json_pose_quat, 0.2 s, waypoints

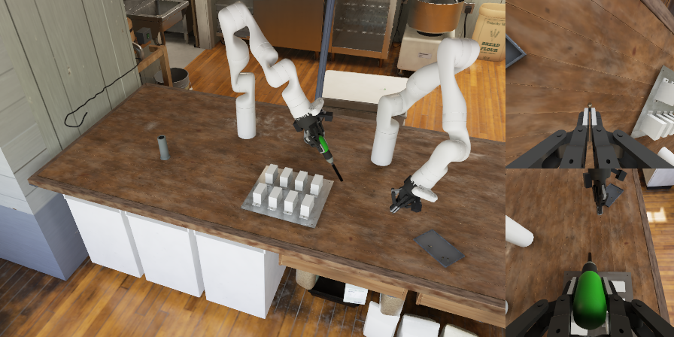R 418 119 282, -5 50 -86, 100 0 -5, 34. L 451 424 87, 4 -42 -91, 26 -87 42, 2. Camera 1689 368 1190, -72 -30 -62, -36 93 -3
{"right": {"position": [0.418, 0.119, 0.282], "rotation": [0.202, -0.689, -0.676, -0.166], "gripper": 0.034}, "left": {"position": [0.451, 0.424, 0.087], "rotation": [0.216, 0.967, 0.132, -0.010], "gripper": 0.002}}

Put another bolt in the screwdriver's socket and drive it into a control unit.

{"right": {"rotation": [0.203, -0.689, -0.676, -0.166], "gripper": 0.025}, "left": {"position": [0.446, 0.410, 0.090], "rotation": [0.246, 0.969, 0.018, 0.019], "gripper": 0.000}}
